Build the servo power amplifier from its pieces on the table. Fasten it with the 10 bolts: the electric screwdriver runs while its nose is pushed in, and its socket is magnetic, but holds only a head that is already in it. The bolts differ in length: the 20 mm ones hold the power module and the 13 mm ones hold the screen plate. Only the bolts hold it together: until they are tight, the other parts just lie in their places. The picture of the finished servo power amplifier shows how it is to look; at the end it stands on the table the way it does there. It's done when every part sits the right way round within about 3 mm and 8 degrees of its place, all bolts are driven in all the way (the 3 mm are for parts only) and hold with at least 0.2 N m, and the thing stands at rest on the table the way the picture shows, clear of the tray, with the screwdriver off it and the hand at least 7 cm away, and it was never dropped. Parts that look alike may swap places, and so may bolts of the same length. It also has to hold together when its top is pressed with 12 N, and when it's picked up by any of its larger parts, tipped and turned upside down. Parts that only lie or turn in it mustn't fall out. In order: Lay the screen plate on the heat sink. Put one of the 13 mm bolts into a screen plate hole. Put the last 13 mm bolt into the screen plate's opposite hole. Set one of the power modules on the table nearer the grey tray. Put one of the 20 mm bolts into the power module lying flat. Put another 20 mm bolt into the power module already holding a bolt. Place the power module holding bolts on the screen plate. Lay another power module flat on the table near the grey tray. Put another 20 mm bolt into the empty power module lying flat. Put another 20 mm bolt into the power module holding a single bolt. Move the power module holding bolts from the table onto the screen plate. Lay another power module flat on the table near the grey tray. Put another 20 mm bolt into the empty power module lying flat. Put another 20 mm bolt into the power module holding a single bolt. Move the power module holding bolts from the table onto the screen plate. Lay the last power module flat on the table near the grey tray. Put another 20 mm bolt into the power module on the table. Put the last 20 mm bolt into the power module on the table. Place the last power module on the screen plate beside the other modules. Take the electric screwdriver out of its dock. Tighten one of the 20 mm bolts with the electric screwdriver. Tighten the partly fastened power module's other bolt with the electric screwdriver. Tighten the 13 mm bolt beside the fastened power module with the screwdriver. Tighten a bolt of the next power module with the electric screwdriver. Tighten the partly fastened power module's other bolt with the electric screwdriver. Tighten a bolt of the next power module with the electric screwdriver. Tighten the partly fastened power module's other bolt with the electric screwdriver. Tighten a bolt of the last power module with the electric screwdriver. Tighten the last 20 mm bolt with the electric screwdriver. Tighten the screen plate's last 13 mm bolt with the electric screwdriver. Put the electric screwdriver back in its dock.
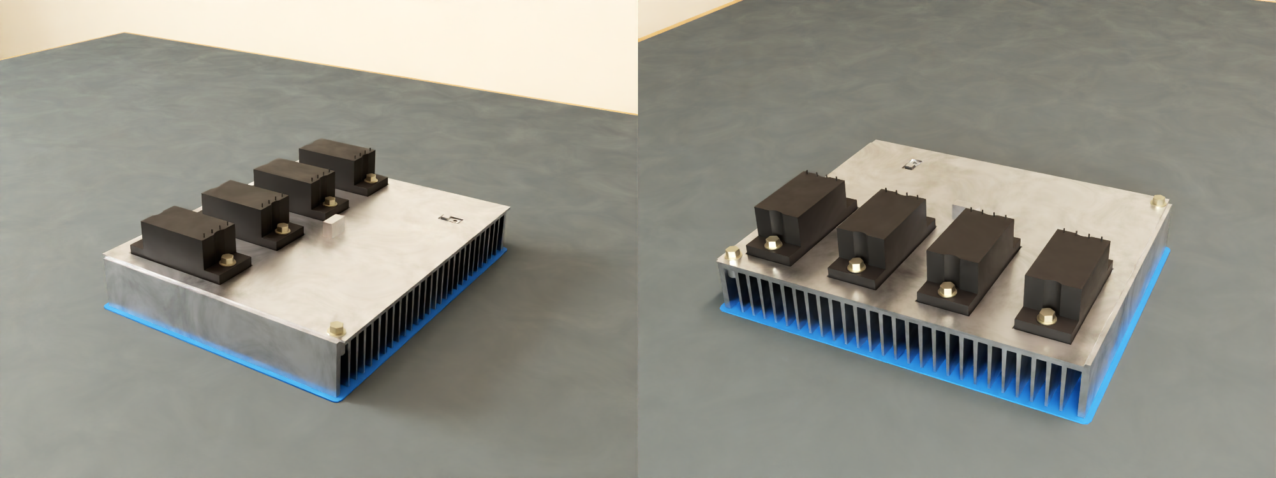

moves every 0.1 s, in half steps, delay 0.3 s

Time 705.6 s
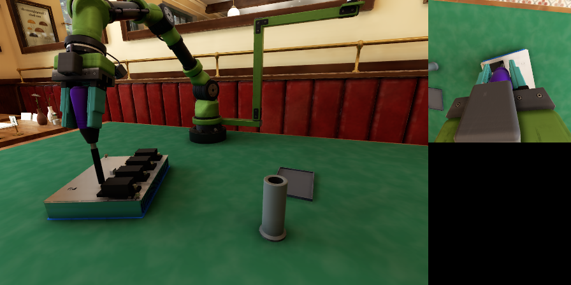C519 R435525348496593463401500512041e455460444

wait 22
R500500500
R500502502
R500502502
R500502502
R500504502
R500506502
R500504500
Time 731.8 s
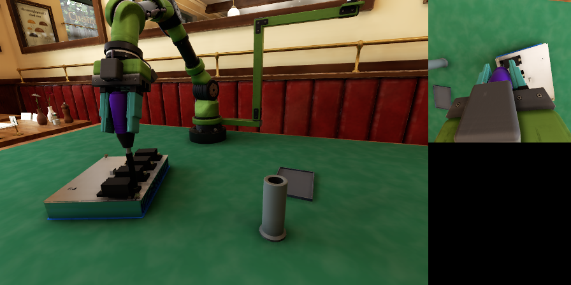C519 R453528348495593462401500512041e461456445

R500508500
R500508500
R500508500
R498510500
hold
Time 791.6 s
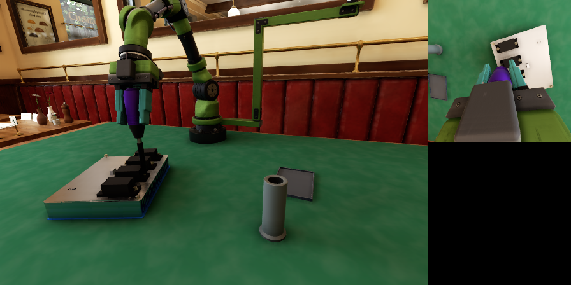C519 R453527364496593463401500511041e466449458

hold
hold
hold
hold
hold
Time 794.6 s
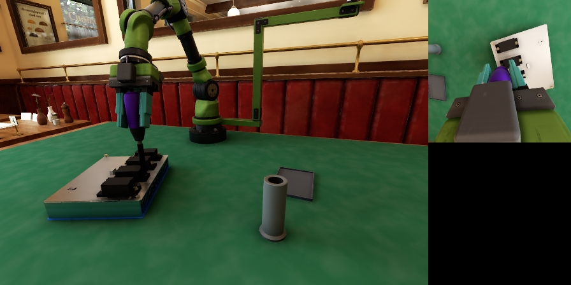C519 R453529364496593463401500511041e465449457

R500510502
hold
R500512502
hold
hold
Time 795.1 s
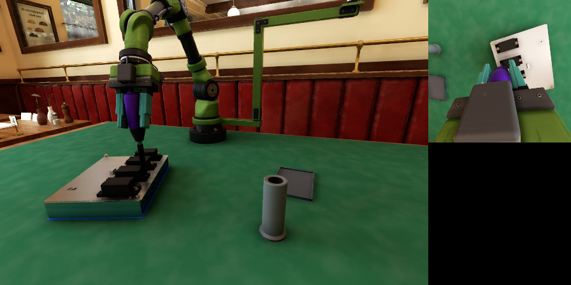C519 R453529364496593463401500511041e465449457

hold
hold
R500512500
hold
hold
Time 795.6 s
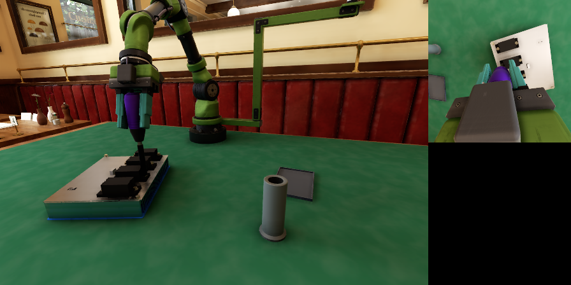C519 R453530364496593463401500511041e465449457

hold
hold
hold
hold
hold
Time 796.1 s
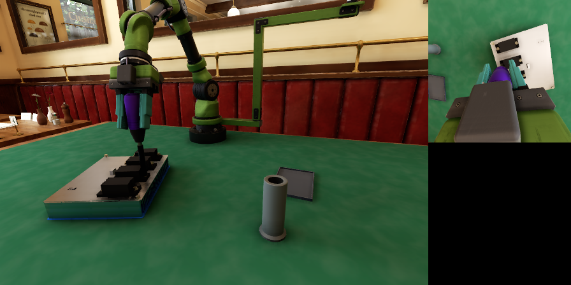C519 R453530364496593463401500511041e465449457

hold
hold
hold
hold
hold
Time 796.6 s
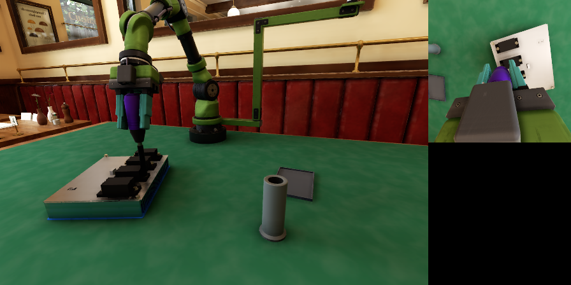C519 R453530364496593463401500511041e465449457

hold
hold
hold
hold
R502506500
R502504502
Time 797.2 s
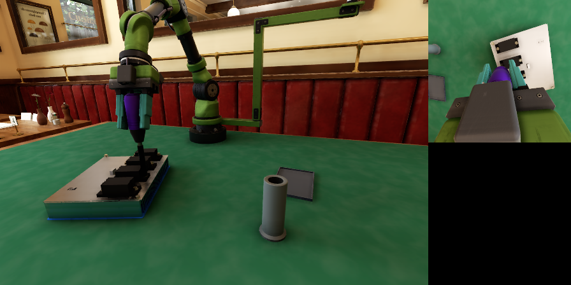C519 R453530364496593463401500511041e465449457

R502496502
R500486502
R500476500
R502460500
R494460500
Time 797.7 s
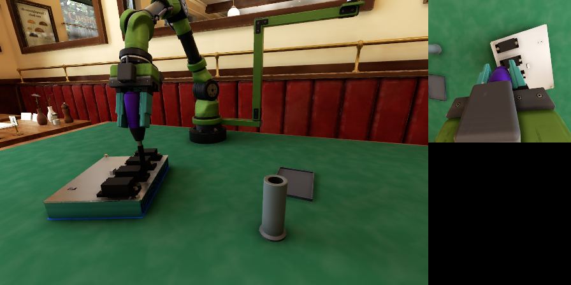C519 R453529364496593463401500511041e466449457

R480468498
R462478497502500500500
R444488497
R436498499502500500500
R440504499
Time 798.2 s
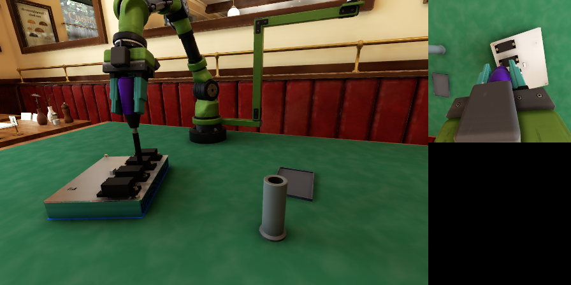C519 R451521364496593463401501511041e466448459

R454510500
R472514500
R488516499
R498516500
R502512500
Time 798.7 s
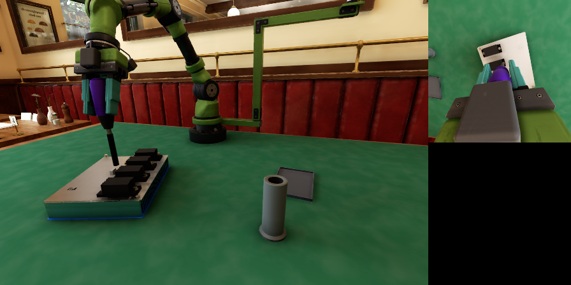C519 R436522363496594465401500512041e460451457

R504506500
R502502500
hold
hold
hold
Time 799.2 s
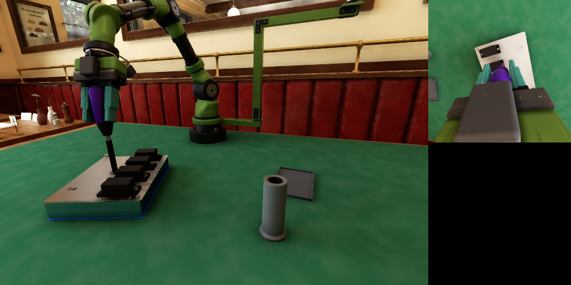C519 R436525363496593465401500512041e459452456

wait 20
R500498502
hold
R502498504
R502498504
hold
hold
hold
hold
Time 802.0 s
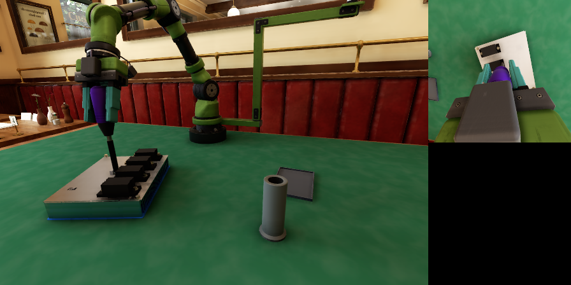C519 R436526364496593465401500512041e459452456

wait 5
R500500500
R500502500
R500504500
R500504502
R500504502
R500504502502500500500
R500508502
R500510502
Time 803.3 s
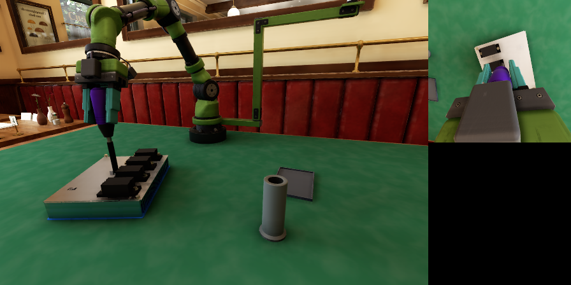C519 R436526364496593464401500512041e459452456

R500510502
R502510502
hold
hold
hold
